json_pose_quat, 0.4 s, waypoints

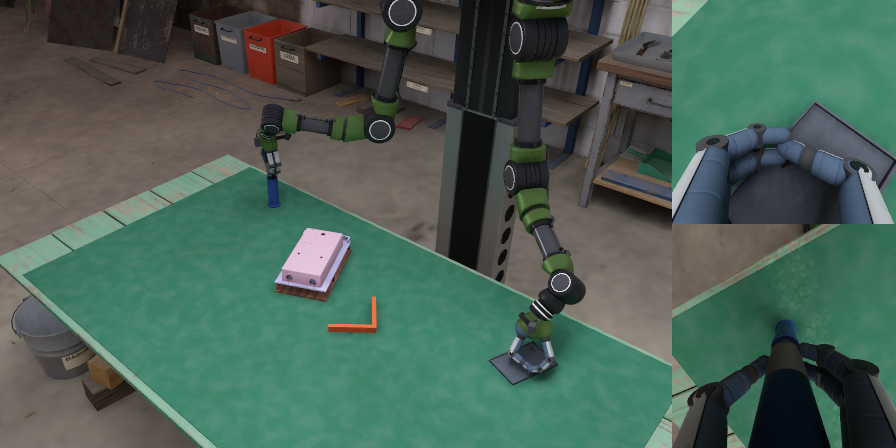R 324 -578 146, -4 -1 -100, 34 94 -2, 26, tips 0 -21 144, 12 23 146, -12 21 146. L 456 522 11, 54 33 -77, 31 -93 -18, 0, tips 0 2 127, 12 -3 130, -12 -3 130. Base. Camera 1633 961 1231, -61 -57 -55, -68 73 -1
{"right": {"position": [0.324, -0.578, 0.146], "rotation": [0.018, -0.171, -0.985, 0.007], "gripper": 0.026, "thumb": [0.000, -0.021, 0.144], "index": [0.012, 0.023, 0.146], "middle": [-0.012, 0.021, 0.146]}, "left": {"position": [0.456, 0.522, 0.011], "rotation": [0.138, -0.933, -0.123, -0.310], "gripper": 0.000, "thumb": [0.000, 0.002, 0.127], "index": [0.012, -0.003, 0.130], "middle": [-0.012, -0.003, 0.130]}, "base": [0.000, 0.000, 0.000]}

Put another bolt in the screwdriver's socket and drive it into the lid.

{"right": {"position": [0.323, -0.578, 0.147], "rotation": [0.011, -0.171, -0.985, 0.010], "gripper": 0.012, "thumb": [0.000, -0.002, 0.137], "index": [0.012, 0.007, 0.141], "middle": [-0.012, 0.006, 0.141]}, "left": {"position": [0.450, 0.517, 0.011], "rotation": [0.138, -0.933, -0.122, -0.309], "thumb": [0.000, -0.003, 0.124], "index": [0.012, 0.002, 0.127], "middle": [-0.012, 0.001, 0.127]}}
